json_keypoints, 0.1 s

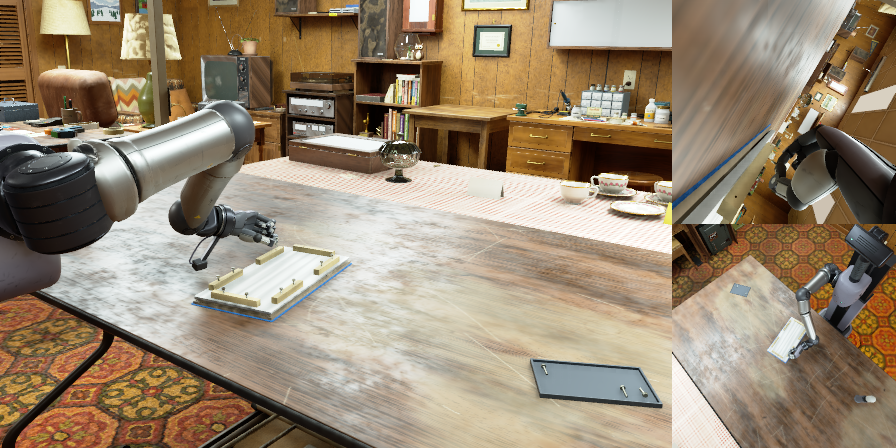R 609 2 42, 55 -74 -40, 81 58 4, 0, tips 14 33 90, 16 44 92, 5 37 59, -8 34 53. Base. Camera -303 -856 438, 76 59 -27, 62 -79 1
{"arm": {"points": [543.7, 90.8, 89.8, 601.0, -3.6, 41.8, 617.3, 8.0, 42.6], "thumb": [14.2, 33.3, 90.1], "index": [15.8, 44.0, 91.8], "middle": [5.4, 36.6, 59.0], "ring": [-8.0, 34.1, 53.0]}, "base": [0.0, 0.0, 0.000]}

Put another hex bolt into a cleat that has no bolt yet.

{"arm": {"points": [545.0, 89.6, 88.1, 602.2, -4.8, 40.0, 618.8, 7.0, 40.8], "thumb": [14.6, 33.4, 89.4], "index": [16.2, 42.6, 91.1], "middle": [5.4, 36.6, 58.9], "ring": [-8.0, 34.2, 53.4]}, "base": [0.1, 0.1, 0.000]}
